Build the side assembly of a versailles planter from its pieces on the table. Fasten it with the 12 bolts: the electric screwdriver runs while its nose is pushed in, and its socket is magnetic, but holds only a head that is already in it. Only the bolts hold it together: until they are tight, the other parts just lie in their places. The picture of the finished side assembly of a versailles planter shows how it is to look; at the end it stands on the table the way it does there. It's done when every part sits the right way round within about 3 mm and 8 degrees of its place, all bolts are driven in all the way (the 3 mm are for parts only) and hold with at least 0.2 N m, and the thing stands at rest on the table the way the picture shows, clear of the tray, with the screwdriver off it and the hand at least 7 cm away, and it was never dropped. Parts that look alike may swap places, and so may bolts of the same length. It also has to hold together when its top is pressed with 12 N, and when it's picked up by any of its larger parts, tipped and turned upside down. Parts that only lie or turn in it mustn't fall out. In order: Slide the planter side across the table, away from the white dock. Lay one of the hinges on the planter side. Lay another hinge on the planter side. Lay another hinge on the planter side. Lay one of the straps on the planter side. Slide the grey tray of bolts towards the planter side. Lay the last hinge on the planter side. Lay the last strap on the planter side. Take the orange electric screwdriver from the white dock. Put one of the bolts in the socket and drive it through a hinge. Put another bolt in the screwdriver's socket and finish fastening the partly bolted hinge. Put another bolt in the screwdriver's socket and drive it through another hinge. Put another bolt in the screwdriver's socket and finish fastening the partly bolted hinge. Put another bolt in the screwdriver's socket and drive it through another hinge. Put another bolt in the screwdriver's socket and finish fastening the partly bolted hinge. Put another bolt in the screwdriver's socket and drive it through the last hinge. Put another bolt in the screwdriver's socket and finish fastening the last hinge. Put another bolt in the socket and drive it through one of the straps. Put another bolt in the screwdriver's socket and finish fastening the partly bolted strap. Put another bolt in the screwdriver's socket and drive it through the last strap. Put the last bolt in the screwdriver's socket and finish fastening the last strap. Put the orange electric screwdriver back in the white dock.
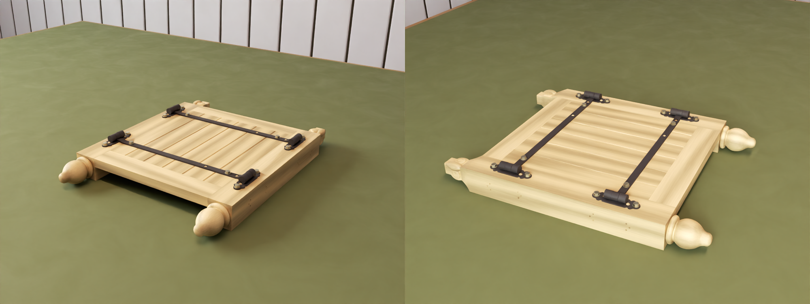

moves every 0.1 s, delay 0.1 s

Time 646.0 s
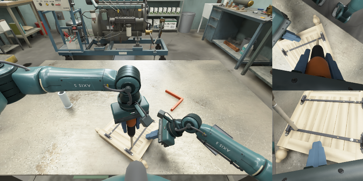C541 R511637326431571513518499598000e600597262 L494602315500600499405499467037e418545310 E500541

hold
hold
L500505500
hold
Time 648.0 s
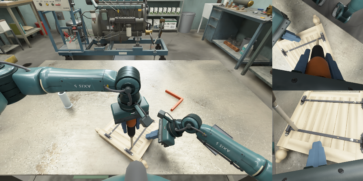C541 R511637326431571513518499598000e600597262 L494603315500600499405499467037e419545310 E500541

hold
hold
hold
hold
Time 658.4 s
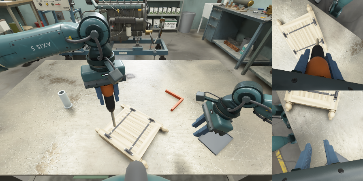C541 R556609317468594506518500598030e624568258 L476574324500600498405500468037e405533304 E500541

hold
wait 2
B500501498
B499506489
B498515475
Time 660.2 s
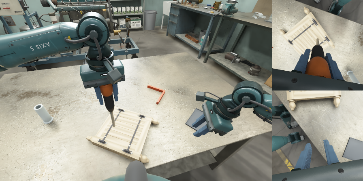C541 R556609317468594506518500598030e623568258 L476574324500600498405500467037e404533304 E500541

hold
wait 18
L496499501500497500500
L490499503500492500500
L480499506500486500500
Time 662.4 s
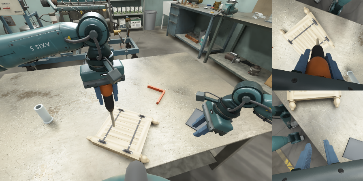C541 R556609317468594506518500598030e623568258 L475574324500600498406500466037e404533303 E500541

L470499509500479501500
L462500512500473501500
L458500513500469501500
L456500514501467501500
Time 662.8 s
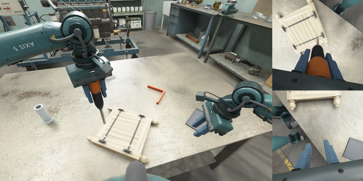C541 R556609317468594506518500598030e624568258 L464574328500600498420499440037e396533298 E500541

L455499514501467501500
L454499514500467500500
L455500514500467500500
L456500514501467501500
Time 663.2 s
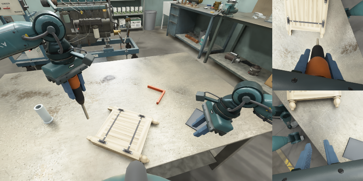C541 R556609317468594506518500598030e624568258 L444575334500600499458499409037e385534289 E500541

L456500514501468501500
L455500514500468500500e488498484
L455500514500467500500
L455499514501467500500
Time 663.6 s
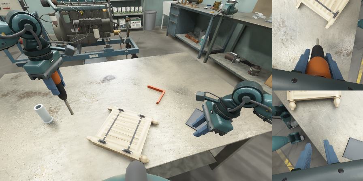C541 R556608317468594506518500598030e624568258 L425575340500600499505499400037e379534282 E500541

L456499513501468501500
L456500513500467501500
L455500514500467500500
L454501514501467500500
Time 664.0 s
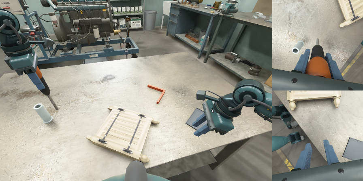C541 R556607317468594506518499598030e624567258 L406574346500600500552499415037e376534278 E500541

L454500513501468500500
L458500513501469500500
L462499512501471500500
L469499510500477500500
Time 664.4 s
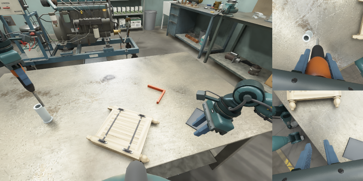C541 R556608317468594506518500598030e624567258 L386575352501600500586499449037e376534278 E500541

L479498507500484500500
L489498505501491501500
L495498502501496501500e500496500
hold
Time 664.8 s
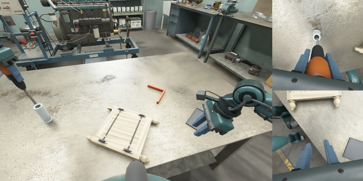C541 R556608317468594506518500598030e624567258 L376575355501600501596499473037e377534280 E500541

hold
hold
hold
hold
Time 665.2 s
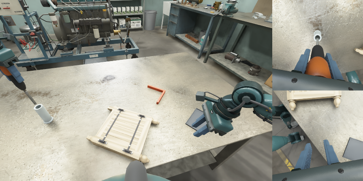C541 R556609317468594506518500598030e624568258 L376576355501600501597500474037e377534280 E500541

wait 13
L500504500
L500512500
L500522500
L500530500
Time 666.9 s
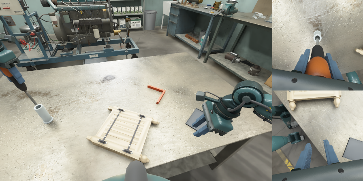C541 R556609317468594506518500598030e624568258 L376578355501600501596500474037e377535280 E500541

L500533500
L500531500
L500528500
L500525500
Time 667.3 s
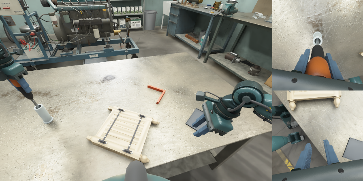C541 R556609317468594506518500598030e624568258 L376590355501600501596500474037e376540279 E500541

L500522500
L501518500
L501511500
hold
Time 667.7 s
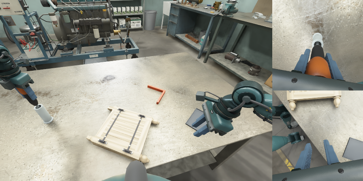C541 R556609317468594506518500598030e624568258 L376602355501600501596500474037e377543279 E500541

L500499500
hold
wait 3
L500500500
L500504500
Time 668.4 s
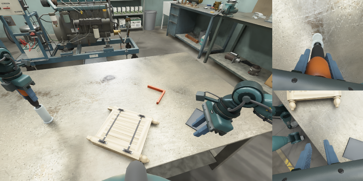C541 R556609317468594506518500598030e624568258 L376603355501600501596500474037e377544279 E500541

L500507500
L501508500
L501507500
L500506500
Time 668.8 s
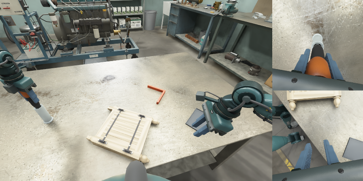C541 R556609317468594506518500598030e624568258 L376607355501600501596500474037e377545279 E500541

L500503500
L500501500
hold
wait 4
L501499499500500500529
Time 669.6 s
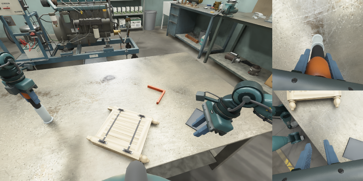C541 R556609317468594506518500598030e624568258 L376608355501600502596500474037e377546279 E500541

L501500499
hold
L499501500
hold
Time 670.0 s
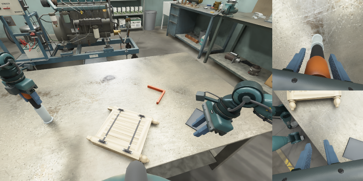C541 R556609317468594506518500598030e624568258 L376608355501600502596500474062e377546279 E500541

hold
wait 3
L500496500
L501490500
L501481500
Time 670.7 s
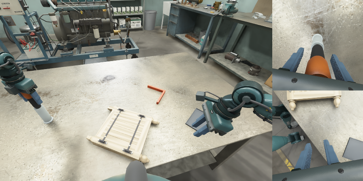C541 R556609317468594506518500598030e624568258 L376607355501600501596500474066e377545279 E500541

L500473500
L500466500
L500461500
L500461500
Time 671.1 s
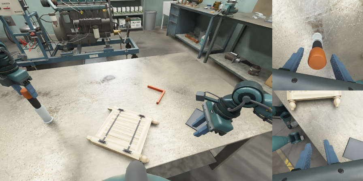C541 R556609317468594506518500598030e624568258 L376595355501600502596500474066e376542279 E500541

L500465500
L500474501
L500482501
L500489500e502492502
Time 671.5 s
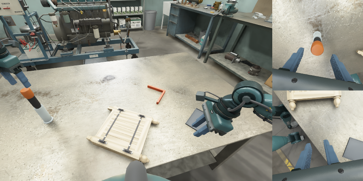C541 R556609317468594506518500598030e624568258 L376581355501600502596500474066e377537280 E500541

Re500499500
Le500499500
Re500495499
Le500504501
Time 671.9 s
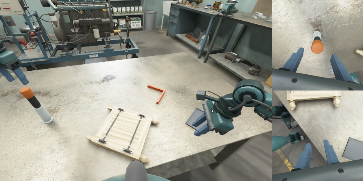C541 R556607317468594506518500598030e624567258 L376578355501600502596500474066e377533280 E500541

hold
hold
hold
hold
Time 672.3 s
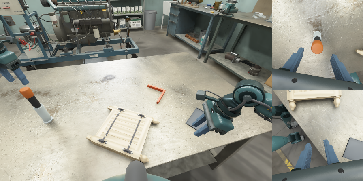C541 R556608317468594506518500598030e624567258 L376579355501600501596500474066e377534280 E500541

hold
hold
hold
hold
